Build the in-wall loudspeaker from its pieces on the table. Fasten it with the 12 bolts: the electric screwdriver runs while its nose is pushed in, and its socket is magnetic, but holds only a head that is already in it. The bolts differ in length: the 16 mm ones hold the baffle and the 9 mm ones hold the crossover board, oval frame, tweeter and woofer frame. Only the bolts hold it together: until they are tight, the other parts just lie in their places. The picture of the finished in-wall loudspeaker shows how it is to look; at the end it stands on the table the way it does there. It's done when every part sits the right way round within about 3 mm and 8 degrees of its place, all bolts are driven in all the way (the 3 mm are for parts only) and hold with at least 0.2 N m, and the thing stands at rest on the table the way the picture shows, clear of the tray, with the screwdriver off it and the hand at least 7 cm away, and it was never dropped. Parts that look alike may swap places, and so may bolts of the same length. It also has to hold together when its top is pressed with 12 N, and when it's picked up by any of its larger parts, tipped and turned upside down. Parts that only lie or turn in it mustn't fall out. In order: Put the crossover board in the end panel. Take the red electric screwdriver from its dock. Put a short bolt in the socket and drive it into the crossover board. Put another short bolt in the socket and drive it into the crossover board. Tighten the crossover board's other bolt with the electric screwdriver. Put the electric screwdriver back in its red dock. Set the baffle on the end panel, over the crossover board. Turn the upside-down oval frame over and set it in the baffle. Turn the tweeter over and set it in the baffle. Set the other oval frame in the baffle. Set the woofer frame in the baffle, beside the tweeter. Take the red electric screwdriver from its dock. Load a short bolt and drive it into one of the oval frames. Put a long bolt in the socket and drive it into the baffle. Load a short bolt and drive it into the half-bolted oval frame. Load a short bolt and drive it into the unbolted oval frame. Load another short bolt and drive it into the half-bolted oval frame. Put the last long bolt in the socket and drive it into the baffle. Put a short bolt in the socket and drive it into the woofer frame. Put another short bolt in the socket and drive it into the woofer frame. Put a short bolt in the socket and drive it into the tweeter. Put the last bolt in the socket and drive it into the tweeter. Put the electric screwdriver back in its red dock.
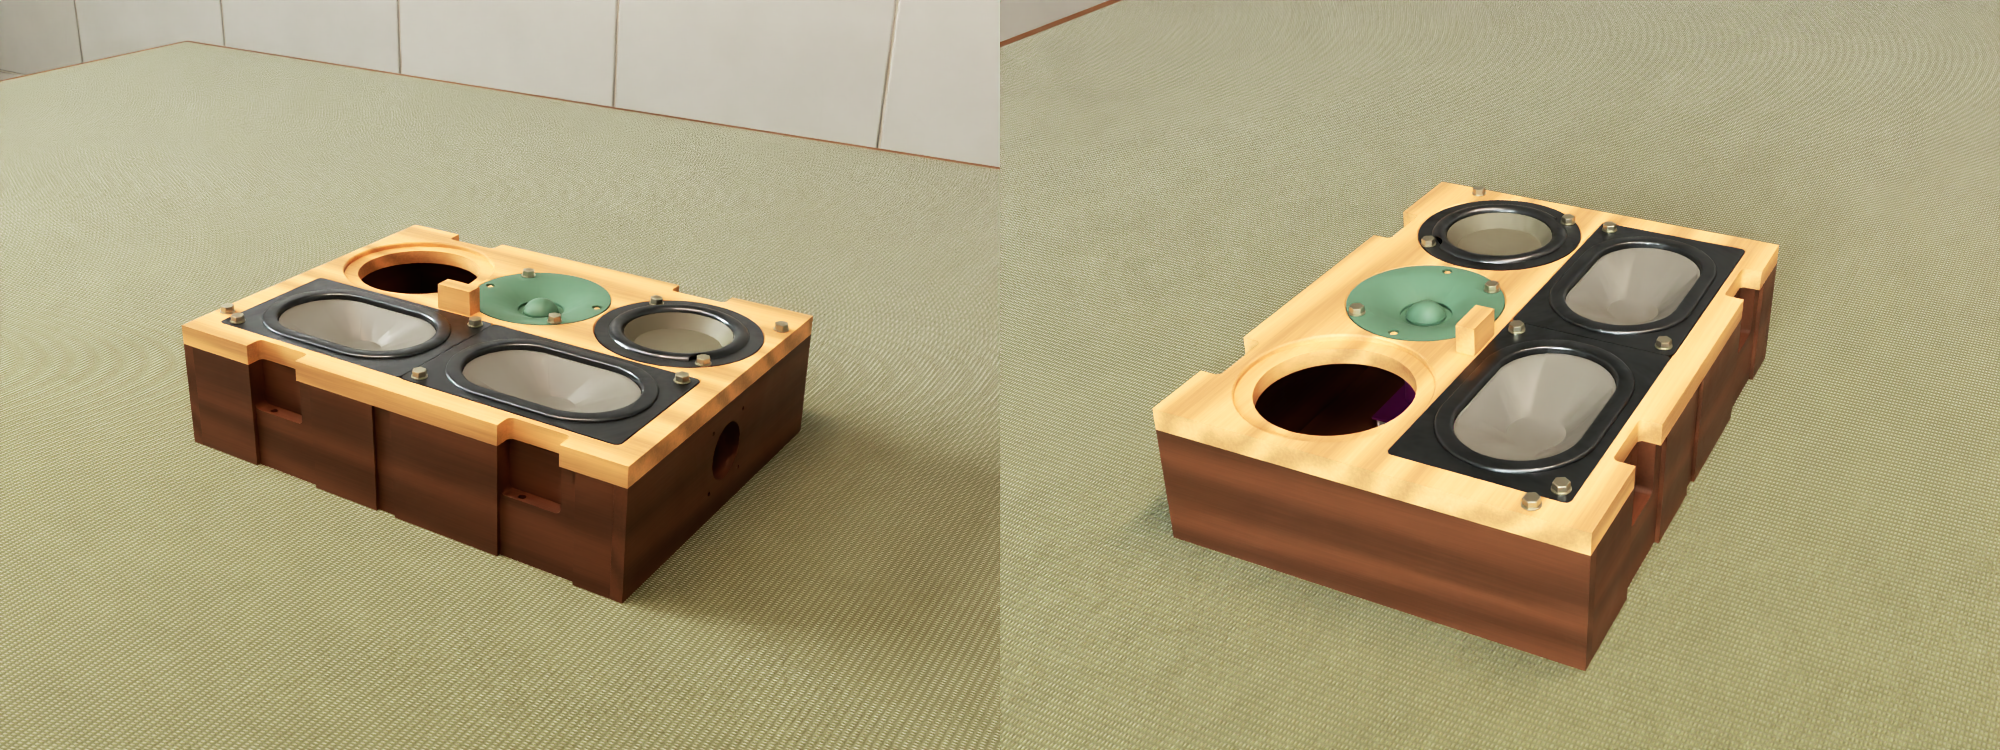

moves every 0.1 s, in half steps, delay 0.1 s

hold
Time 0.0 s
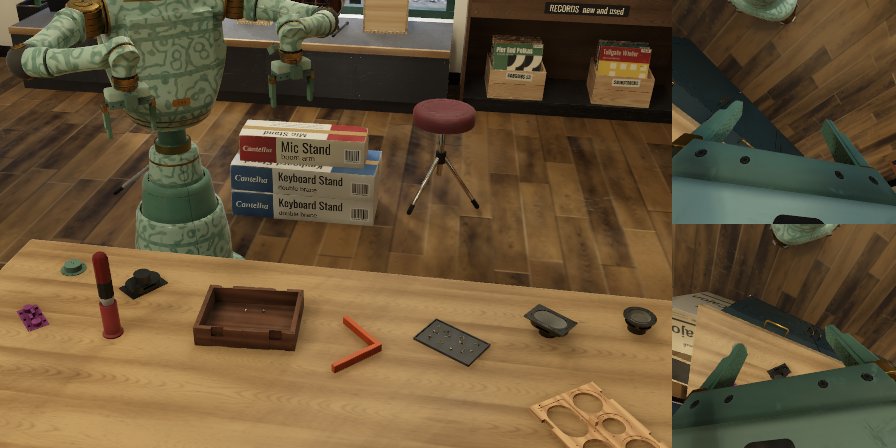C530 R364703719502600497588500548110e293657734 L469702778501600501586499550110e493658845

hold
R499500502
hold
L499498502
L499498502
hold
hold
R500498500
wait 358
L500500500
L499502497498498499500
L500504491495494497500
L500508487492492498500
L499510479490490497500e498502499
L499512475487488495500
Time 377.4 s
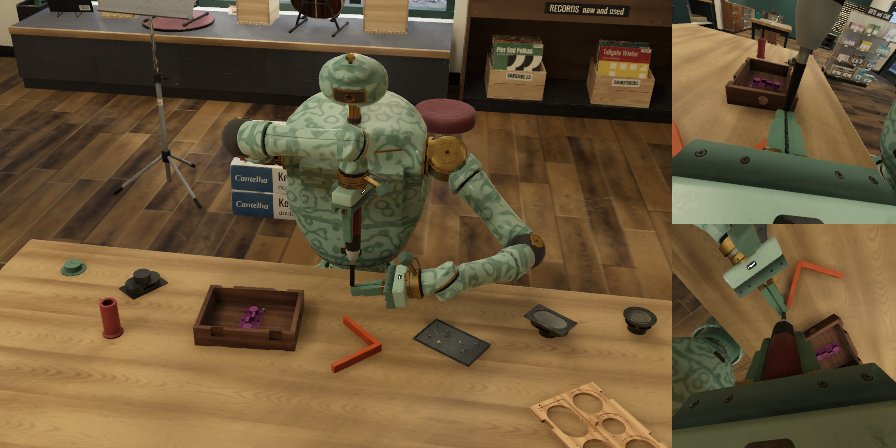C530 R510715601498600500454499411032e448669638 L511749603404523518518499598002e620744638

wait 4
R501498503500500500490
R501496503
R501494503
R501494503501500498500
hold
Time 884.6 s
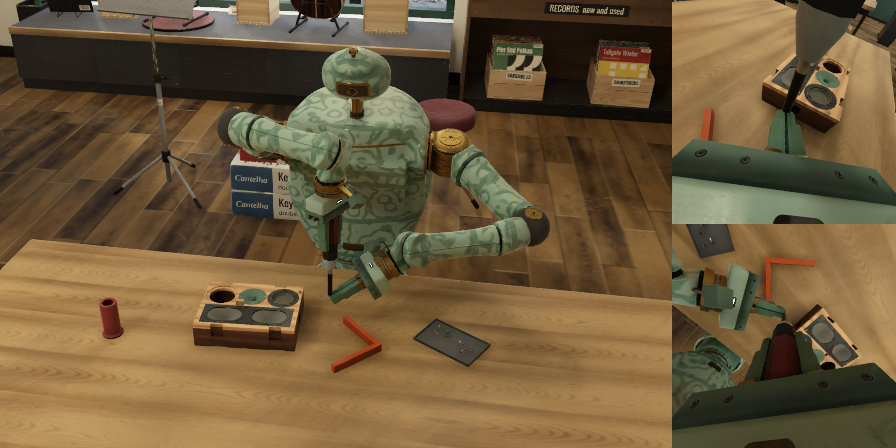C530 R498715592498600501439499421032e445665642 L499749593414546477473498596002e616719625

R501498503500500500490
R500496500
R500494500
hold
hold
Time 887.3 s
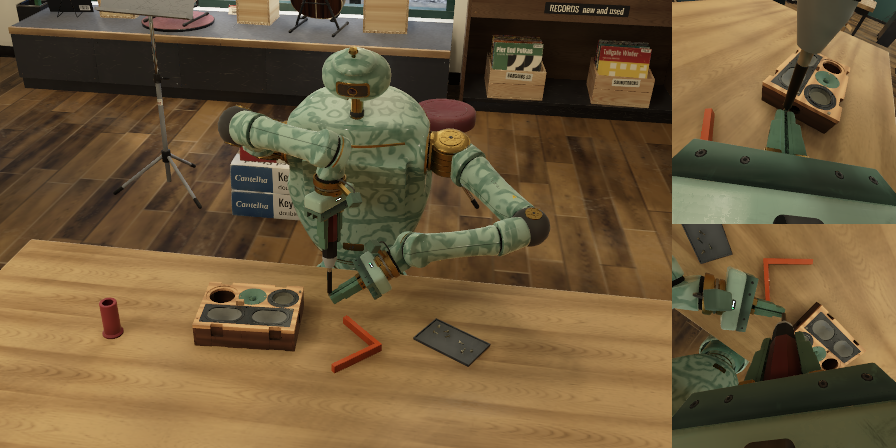C530 R497713591498600502432500427032e446664642 L498748594414546477474498596002e616719625

R490496502500570500500
R490496502500560500500
R493496501500540500500
R497496501500522500500
hold
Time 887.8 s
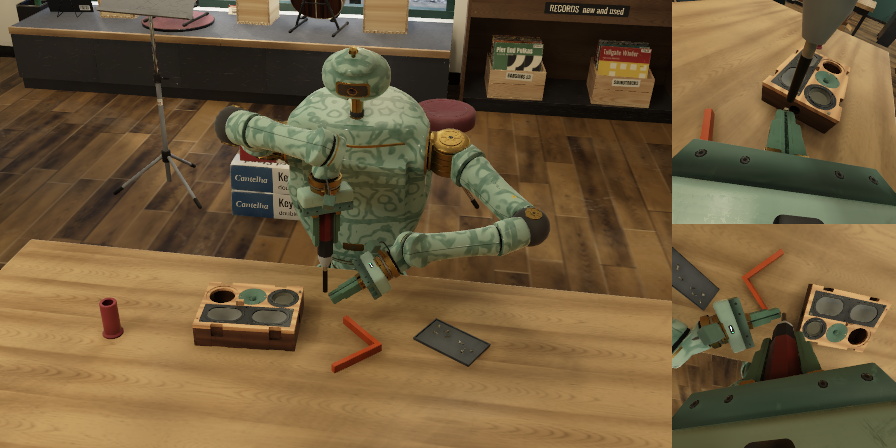C530 R494713592499600503404500471032e444664642 L498748594414546477474498596002e616719625

hold
hold
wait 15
L504500502
L505500503
L514502503503500499500e510488503
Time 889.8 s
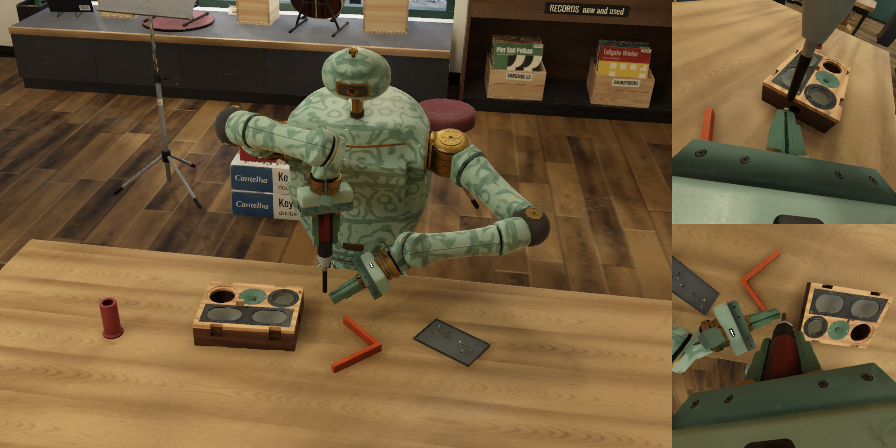C530 R494713592499600503404500473032e444664642 L499749594414546477474498596002e616719625

L524504501505498494500
L540508496511496488500
L556514491517494480500
L571522485522490471500
L579524482526488466500
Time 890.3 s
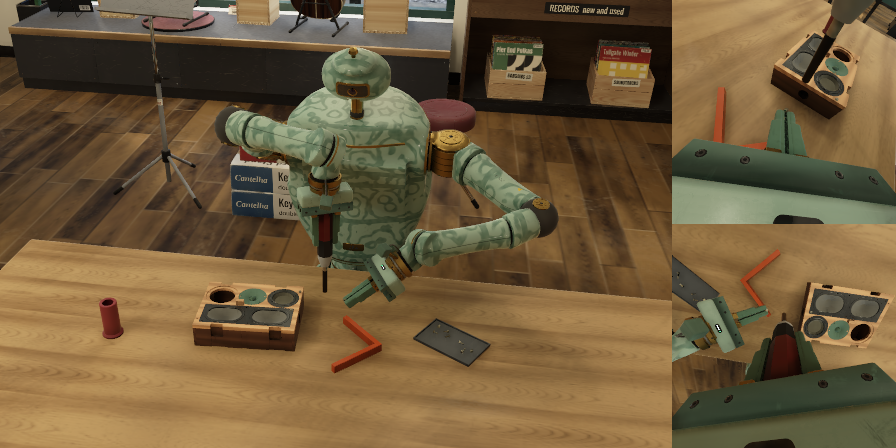C530 R494713592499600503404500473032e444664642 L509751592420557479470492595002e620714627

L581526483527486465500
L584524485525484464500
L586524486524482463500
L586524486524482463500e502464501
L587524484524480463500
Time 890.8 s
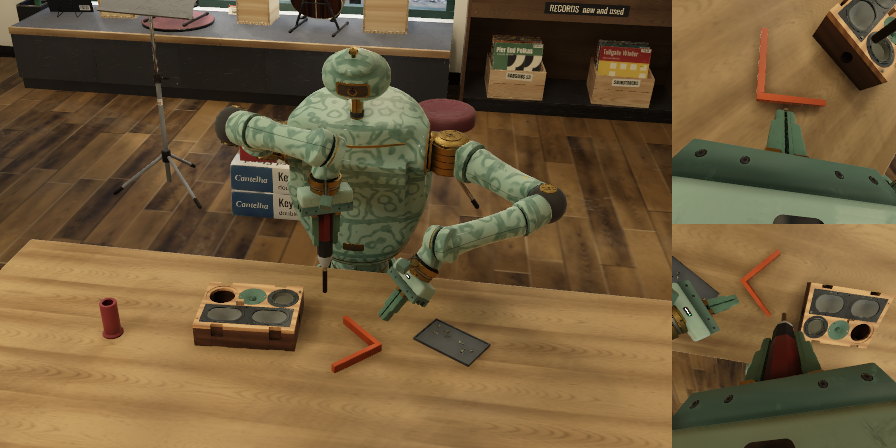C530 R494713592499600503404500473032e444664642 L530758587445582486453483587002e624706629

L587520484522480462500
L587520484518480460500
L588520482517480459500
L588520482517478459500
L583520482515478463500
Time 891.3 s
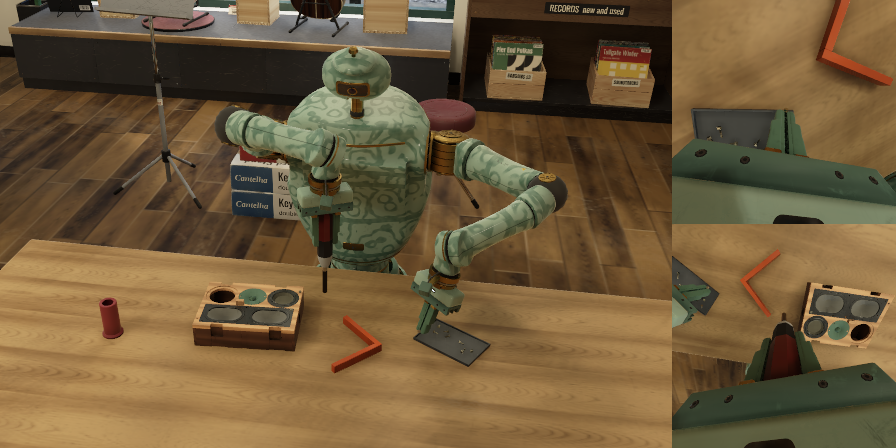C530 R494713592499600503404500473032e444664642 L552764582476597495433488574002e624699628

L571520485510482467500
L556520488507486474500
L532518494504492484500
L516516499502496492500
L506514501
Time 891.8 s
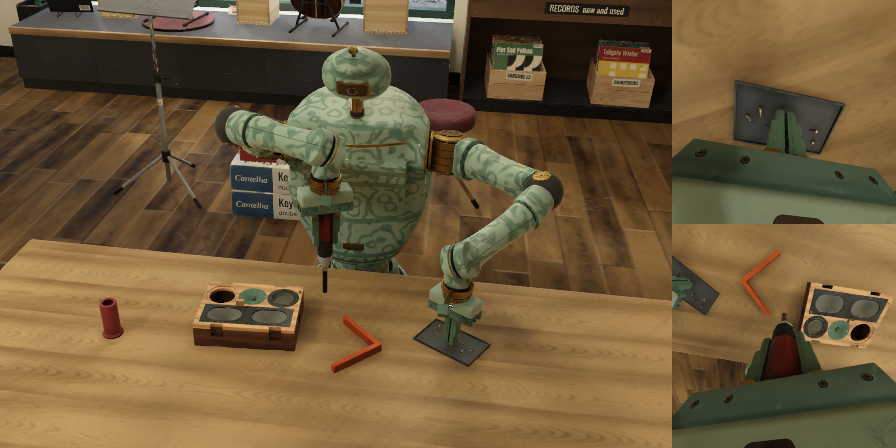C530 R494713592499600503404500473032e444664643 L566770579498600501423498564002e620696626

L502508501
hold
hold
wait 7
L499500502500500500514
L499500502500500500507
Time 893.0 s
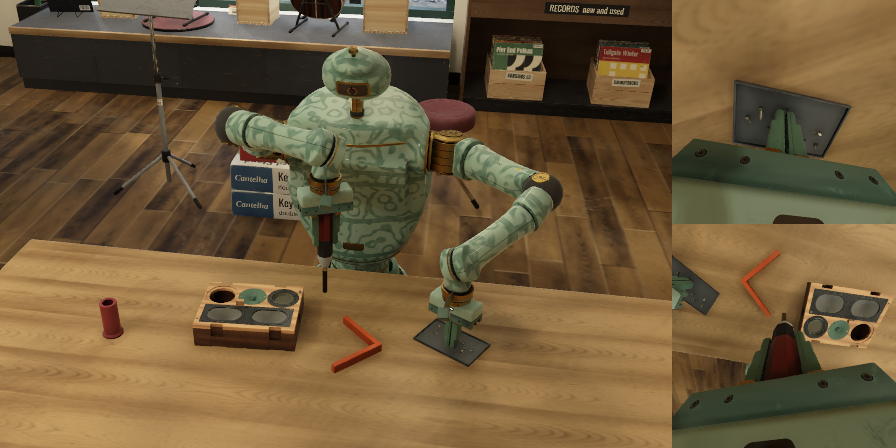C530 R494713592499600503404500473032e444664642 L566771579499600501423499564002e620697625

L499498502500500500495
L499498502500500500497
hold
L500494500
L500488500
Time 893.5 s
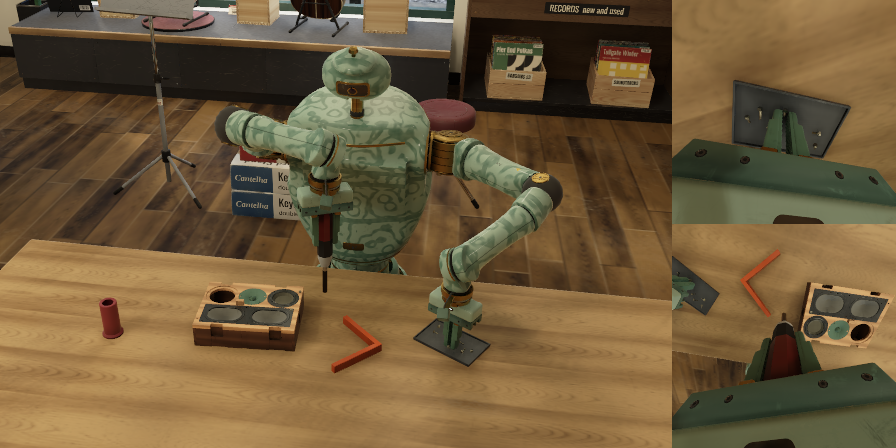C530 R494713592499600503404500473032e444664643 L566771579499600501423498564007e620697625

L501480503
L502476505
L504474509
L507476513
L504484509
